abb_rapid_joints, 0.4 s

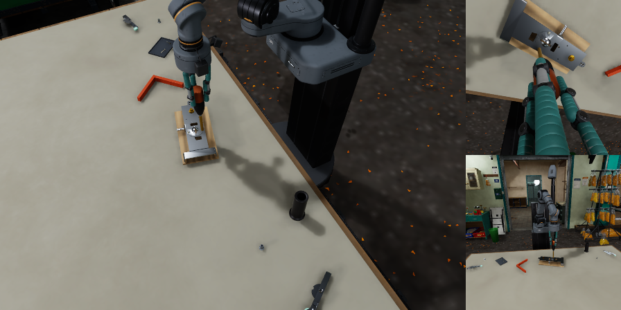R joints 9 -33 13 120 -15 55 -50, 484 92 198, 0 -1 -100, 86 -50 0, 36. Torso joints 738. Base. Camera 743 882 1025, -25 -53 -81, -90 45 -2
MoveAbsJ [9.4,-33.3,13.3,119.8,-15.2,54.9,-50.0], vmax, fine, tool0;
g_MoveTo 35.5;
Set_torso [737.9];
Set_base [0.0,0.0,0.0];

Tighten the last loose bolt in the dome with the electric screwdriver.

MoveAbsJ [9.4,-33.5,13.6,120.3,-14.9,53.7,-49.6], vmax, fine, tool0;
g_MoveTo 24.2;
Set_torso [757.5];
Set_base [0.0,0.2,0.0];
